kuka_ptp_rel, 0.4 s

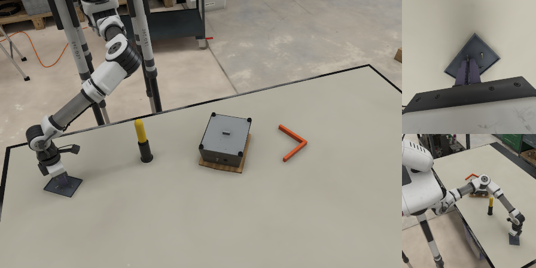R joints -10 98 116 91 82 64 -6, 706 -276 19, 0 0 -100, 95 31 0, 6. Torso joints 639. Base. Camera 1526 21 954, -67 18 -72, 30 95 -4

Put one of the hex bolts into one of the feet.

PTP_REL {A1 -12.99, A2 5.11, A3 -2.95, A4 15.83, A5 2.53, A6 -6.36, A7 -4.34}
GRIP(0.2)
